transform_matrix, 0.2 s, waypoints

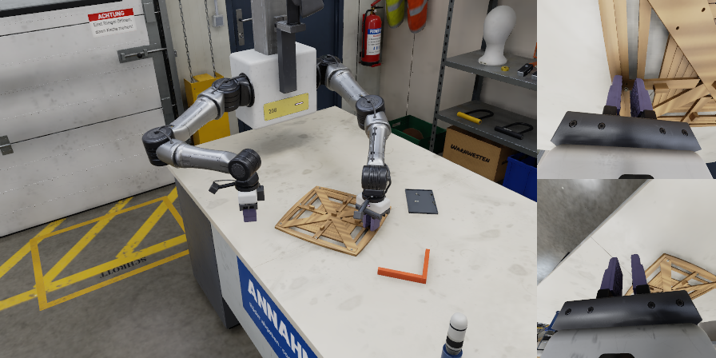R 521 -401 130, 0 0 -100, -89 45 0, 17. L 654 -37 27, 0 0 -100, -97 -23 0, 17. Base. Camera 1524 -851 896, -77 40 -51, 49 87 -6
right matrix: -0.450 -0.893 0.000 0.521 -0.893 0.450 0.002 -0.401 -0.002 0.001 -1.000 0.130; gripper: 0.017
left matrix: 0.228 -0.974 0.000 0.654 -0.974 -0.228 0.003 -0.037 -0.003 0.000 -1.000 0.027; gripper: 0.017
base: 0.000 0.000 0.000

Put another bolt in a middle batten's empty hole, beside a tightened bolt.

right matrix: -0.450 -0.893 0.000 0.521 -0.893 0.450 0.002 -0.401 -0.002 0.001 -1.000 0.129
left matrix: 0.227 -0.974 -0.001 0.653 -0.974 -0.227 0.003 -0.038 -0.003 0.000 -1.000 0.029
